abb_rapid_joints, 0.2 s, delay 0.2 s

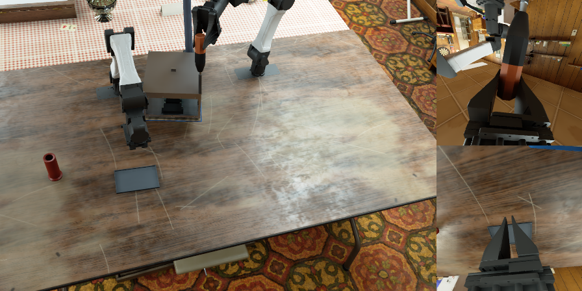R joints 0 24 84 72 90 0, 392 -300 845, 0 -1 -100, 0 100 -1, 11. L joints 70 -15 97 18 119 -4, 274 -46 1124, 74 -65 -17, 67 73 16, 34. Camera 1401 -410 2071, -58 25 -78, 29 95 9
T_ROB_R: MoveAbsJ [0.2,23.6,84.2,72.4,90.3,0.0], vmax, fine, tool0;
T_ROB_R: g_MoveTo 10.7;
T_ROB_L: MoveAbsJ [70.3,-14.6,97.4,18.3,118.8,-4.0], vmax, fine, tool0;
T_ROB_L: g_MoveTo 33.8;

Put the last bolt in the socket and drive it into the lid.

T_ROB_L: g_MoveTo 23.8;
